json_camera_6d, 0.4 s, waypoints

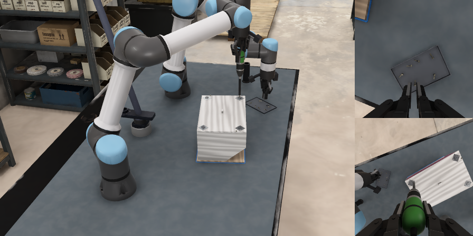R 279 -273 1850, 6 84 53, -60 46 -66, 35. L 455 -122 2167, 2 85 53, -17 -52 84, 10. Camera 1143, -6 -85 -53
{"right": {"position": [0.279, -0.273, 1.850], "rotation": [0.798, 0.279, -0.534, -0.600, 0.457, -0.657], "gripper": 0.035}, "left": {"position": [0.455, -0.122, 2.167], "rotation": [-0.986, 0.107, -0.128, -0.165, -0.524, 0.836], "gripper": 0.010}}

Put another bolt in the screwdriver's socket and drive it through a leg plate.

{"right": {"position": [0.278, -0.274, 1.849], "rotation": [0.798, 0.280, -0.534, -0.600, 0.457, -0.657], "gripper": 0.025}, "left": {"position": [0.462, -0.104, 2.183], "rotation": [-0.997, 0.081, -0.009, -0.054, -0.563, 0.824], "gripper": 0.010}}
